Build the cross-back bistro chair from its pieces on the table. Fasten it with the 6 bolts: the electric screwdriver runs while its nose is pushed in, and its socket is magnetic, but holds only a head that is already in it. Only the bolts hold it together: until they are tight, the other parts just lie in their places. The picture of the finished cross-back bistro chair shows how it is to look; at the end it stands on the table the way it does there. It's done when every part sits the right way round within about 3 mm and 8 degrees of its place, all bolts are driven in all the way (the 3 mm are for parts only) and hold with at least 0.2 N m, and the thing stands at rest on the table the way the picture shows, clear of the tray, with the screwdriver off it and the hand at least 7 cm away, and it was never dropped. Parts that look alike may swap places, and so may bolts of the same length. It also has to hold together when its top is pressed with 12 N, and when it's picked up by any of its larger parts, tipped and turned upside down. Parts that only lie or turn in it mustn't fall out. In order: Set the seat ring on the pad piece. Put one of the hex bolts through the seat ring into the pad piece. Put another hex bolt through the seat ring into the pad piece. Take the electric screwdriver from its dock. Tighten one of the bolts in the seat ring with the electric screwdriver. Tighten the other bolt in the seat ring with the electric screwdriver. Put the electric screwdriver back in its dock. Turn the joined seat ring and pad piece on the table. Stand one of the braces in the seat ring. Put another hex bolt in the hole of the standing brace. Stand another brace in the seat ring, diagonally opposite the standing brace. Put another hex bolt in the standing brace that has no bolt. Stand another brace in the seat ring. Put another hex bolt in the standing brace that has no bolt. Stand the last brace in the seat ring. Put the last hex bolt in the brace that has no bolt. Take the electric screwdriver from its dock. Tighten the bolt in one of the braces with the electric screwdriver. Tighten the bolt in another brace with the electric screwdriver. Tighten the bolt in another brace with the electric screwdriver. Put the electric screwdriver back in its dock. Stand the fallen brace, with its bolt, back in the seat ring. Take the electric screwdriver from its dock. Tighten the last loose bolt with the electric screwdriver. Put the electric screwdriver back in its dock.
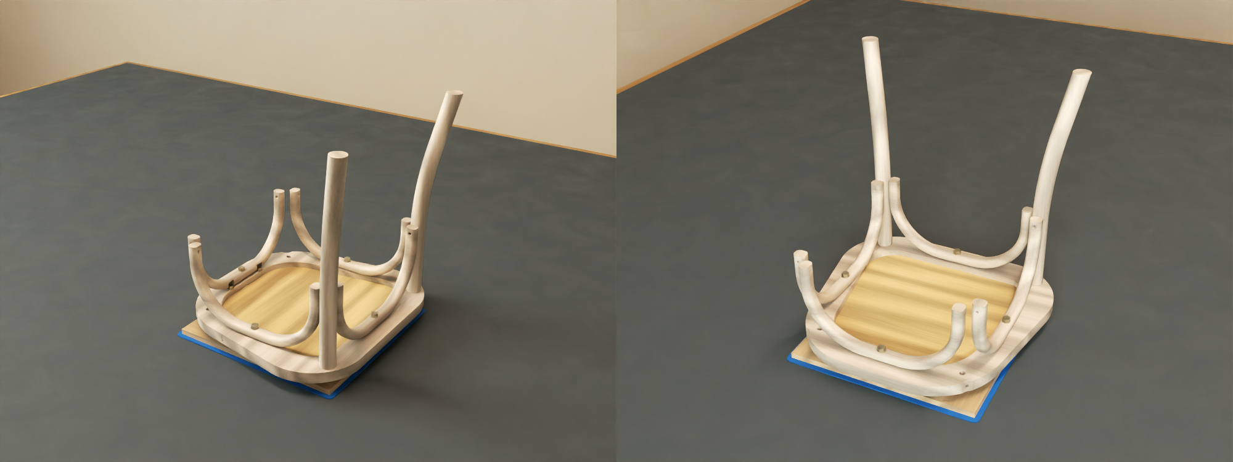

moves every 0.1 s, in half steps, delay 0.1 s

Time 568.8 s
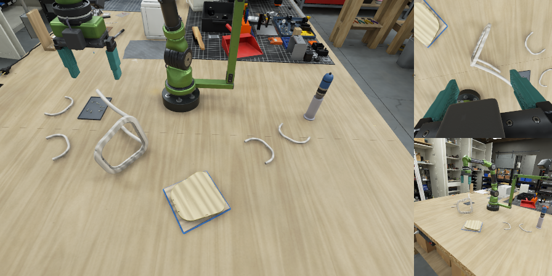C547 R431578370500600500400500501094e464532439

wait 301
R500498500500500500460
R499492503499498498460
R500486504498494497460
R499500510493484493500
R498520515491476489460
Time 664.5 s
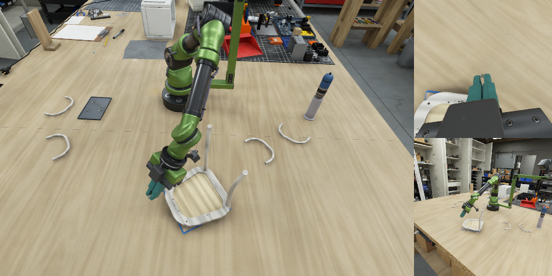C547 R465647324457586473428486568006e503557405

R586508480483506484500
R570518487490504487500
R541524494495502492500
R517524497
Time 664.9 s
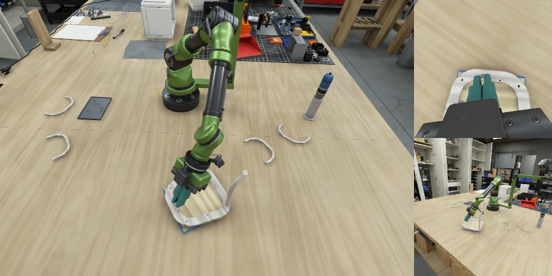C547 R482649321465587465430501572006e508558407

R504518500
R502510499
hold
hold
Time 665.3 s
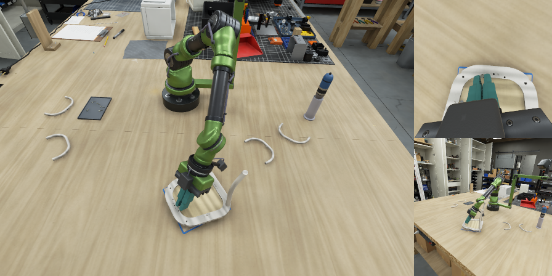C547 R483653320466587465430502572006e510560406

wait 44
R500502500
R500504500
hold
R499502498
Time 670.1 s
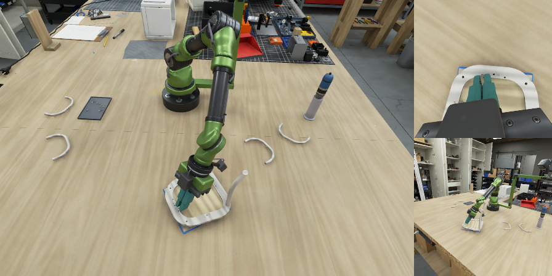C547 R483653320466587465430502572006e510561406

R499502498
R500504500
R500504500
hold
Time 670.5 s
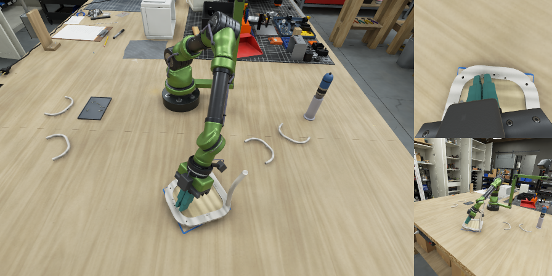C547 R483654320466587465431502572006e510561405

R500502500
hold
R498504501
R498506501
hold
R500502500
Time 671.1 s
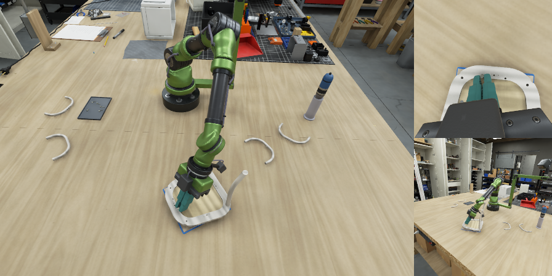C547 R483655320466587465430502572006e510561405

R500502500
hold
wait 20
R500500500500500500514
R500500500500500500505
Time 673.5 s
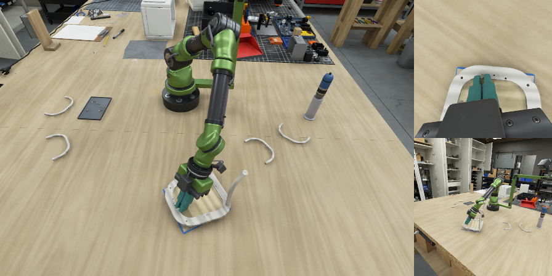C547 R483655320466587465431502572006e510562405

hold
hold
hold
hold
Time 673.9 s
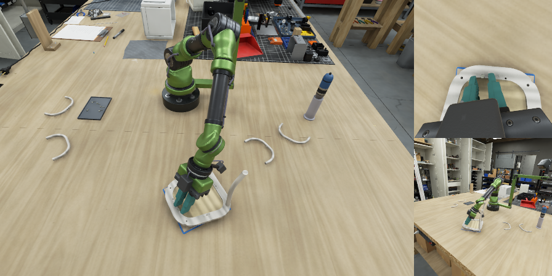C547 R483655320466587465431502572018e510562405

hold
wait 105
R500496500
R503482505
R501468509
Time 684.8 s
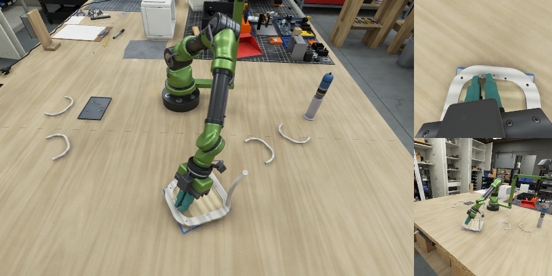C547 R483654320466587465431502572011e510561405

R480458513507502503500
R451458516513504506515
R420474519519506507500
R398494525525508506500
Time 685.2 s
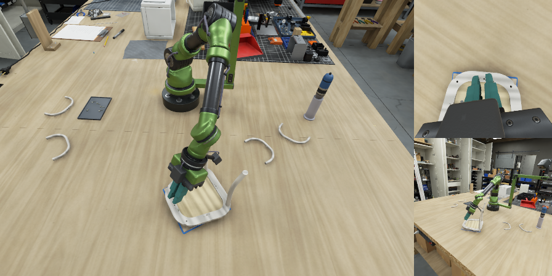C547 R476646323463588471432495573011e507557407

R396500537529508505500
R399500546531508504500
R402502554533508503500
R402504558533508501500
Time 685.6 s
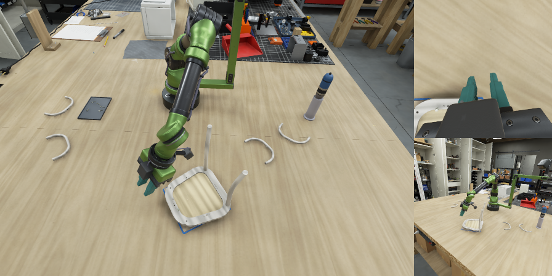C547 R454646332459591493437477574026e497556402

R404504562533508496500
R408504564534510493500
R412504571534510491500
R417502575532508487500
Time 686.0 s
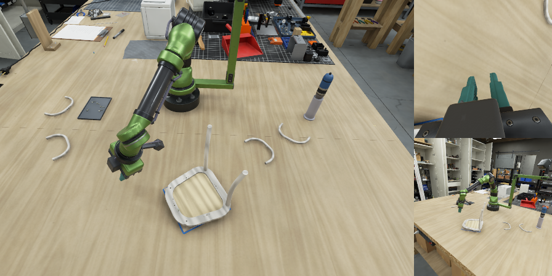C547 R433646346462591519440461570026e486557397

R422502579531508485500e447512483
R427500580529510482500
R431498583528510478500
R434500588527510476500
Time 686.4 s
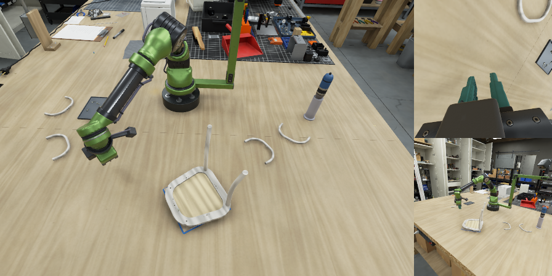C547 R416646363476588541439453564026e474559394

R441502591524510474500
R446500592522510470500
R453498591519512470500
R456498588516512469500
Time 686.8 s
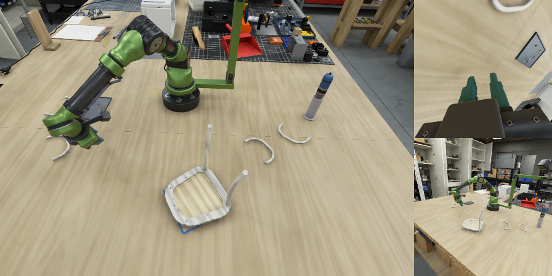C547 R404646383498582557434456561026e459562394

R458498585514512465500
R463498581511512465500
R468498581507512465500
R471498579505514466500
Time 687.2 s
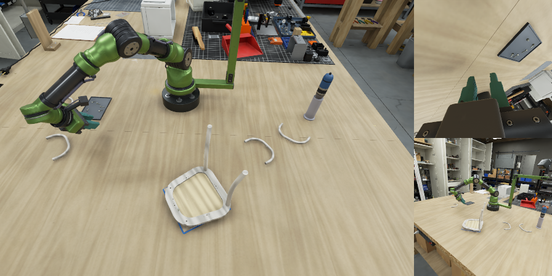C547 R395646401524574563430468564026e443565396

R476498579502514466500
R480498581499514465500
R482498584497516464500
R486502579494514468500
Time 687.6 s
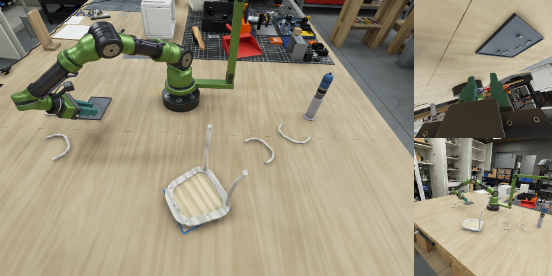C547 R390645419549563559432486572026e429570403

R491520565494512475500
R493534546497508483500
R496536524497504492500
R500530507
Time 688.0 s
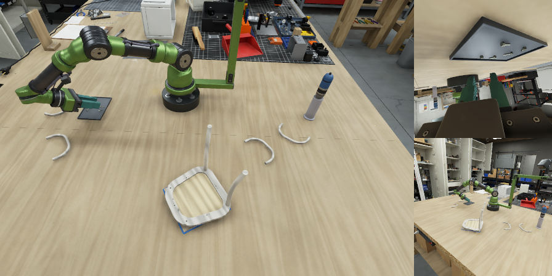C547 R388650431564556553437500578026e417576410

R500518500
R501508497
hold
R500502500
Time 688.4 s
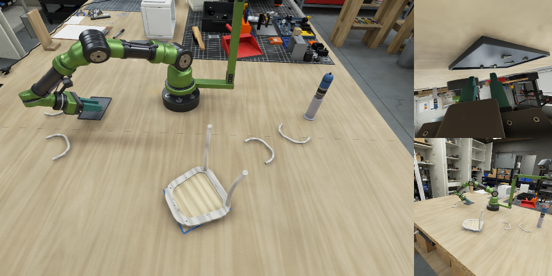C547 R388654431564556552437500578026e416578410

hold
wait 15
R500500500502500499489
hold
R500500500500500500500
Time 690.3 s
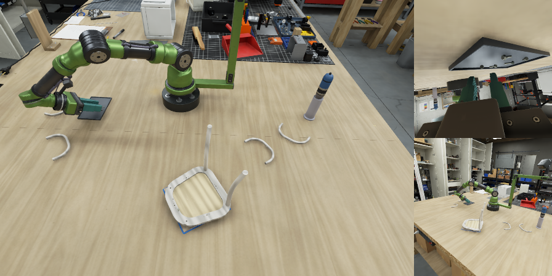C547 R388654431564556553437500577026e416579410

hold
R500504500
R499512503
R500516504
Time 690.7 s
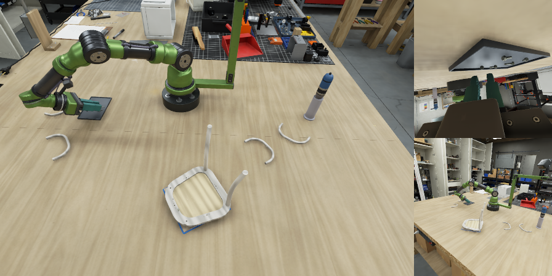C547 R388654431564556553437500577015e415579410

R499516503
R500512500
R500508500
hold
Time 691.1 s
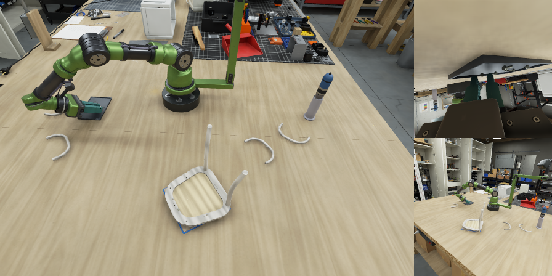C547 R388657432564556553437500577015e415581410

R500502500
R500502500500500500485
hold
hold
hold
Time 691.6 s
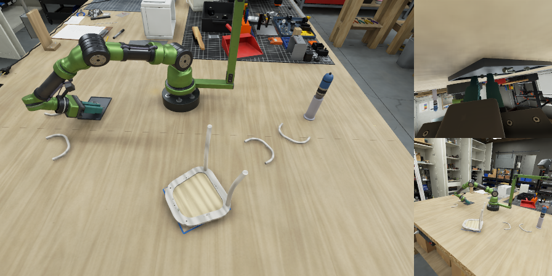C547 R388658432564556553437500577012e414581410

hold
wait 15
R500490500
R500472500
R501456490502498503500e521474492
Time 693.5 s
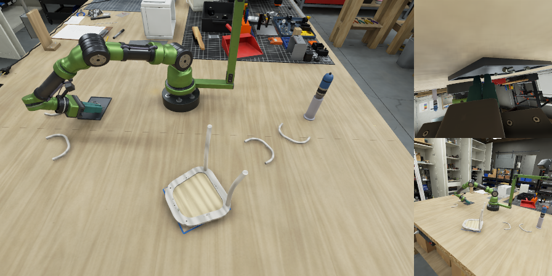C547 R388657432564556553437500577006e415581410

R502446477503496508500
R508456455505494516500
R513478431509490525500
R516494419510488531500
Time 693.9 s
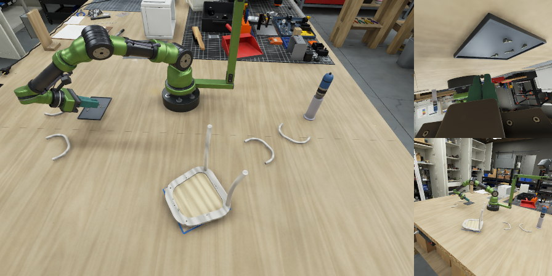C547 R389647427559559555435494576006e421574407

R517500421508488535500
R519502425503490536500
R522502425501490535500
R525502426498490534500
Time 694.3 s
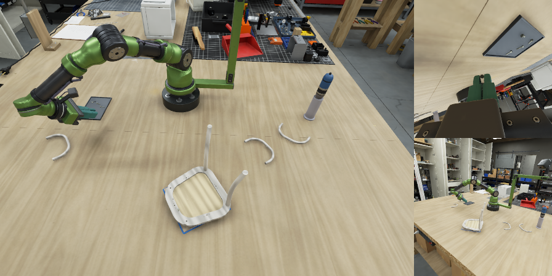C547 R393647410537568563433473569006e434570399

R529502425496492535500
R534502422493492535500
R538502420491492534500
R543500417488492533500e576488486
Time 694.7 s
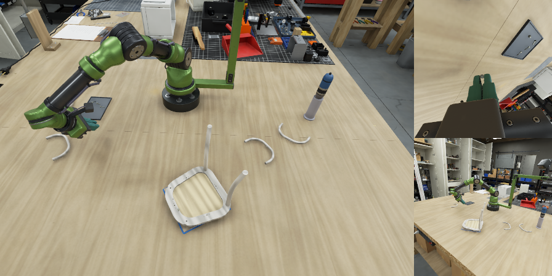C547 R399647393514576563437457565006e449566394

R547500417485494533500
R552500416481494530500
R557500418478494530500
R563500419477494528500
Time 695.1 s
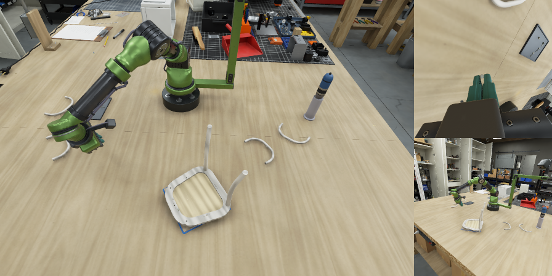C547 R409647375491583554446450567006e465563391

R566498421475496525500
R570498424472496522500
R576498425469496519500
R582500428470496516500
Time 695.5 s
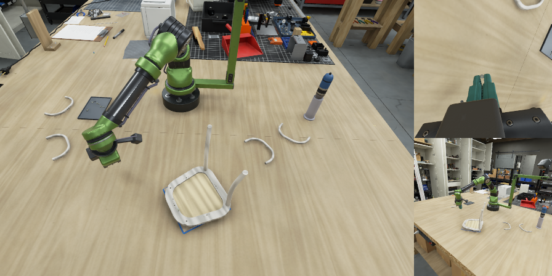C547 R424647358472588537453453575006e480561393

R589500431469496515500
R590500437467496511500
R587498443466498507500
R588496448467498504500
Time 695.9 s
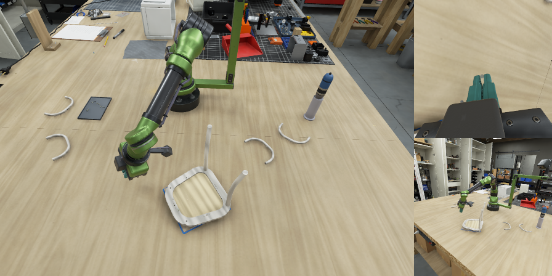C547 R443647343461591515455467583006e493560398

R591494453468496501500
R595496460468496498500
R598496468472498496500e549500530
R588502476478498495500
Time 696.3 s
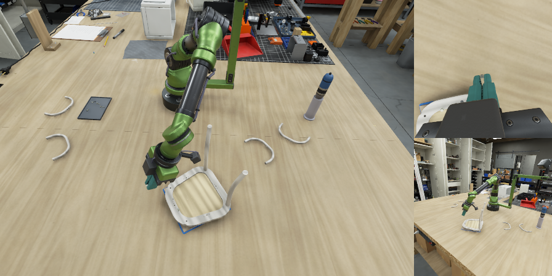C547 R462646332460591492453487588006e503558404

R573514485483498496500
R547522492489498497500
R520526497
R502522499
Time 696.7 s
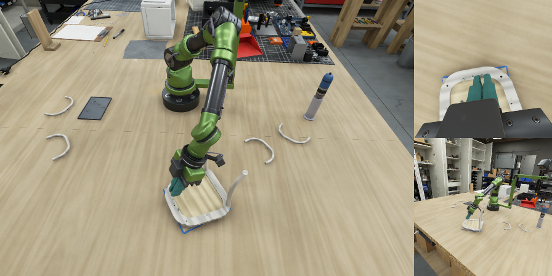C547 R478649329462590479452500588006e511559408

R497514499499500498500
hold
R501502502
hold
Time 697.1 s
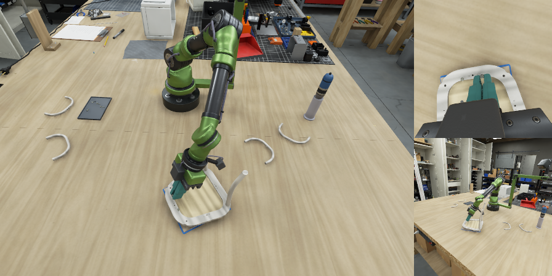C547 R478652329463590479452501588006e512561407

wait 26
R500502500
R500504500
R498506501
R498506501
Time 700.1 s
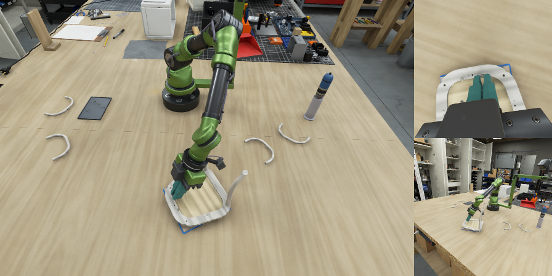C547 R479652329463590479452501588006e512561407

R500504500
R500504500
R500504500
R500504500
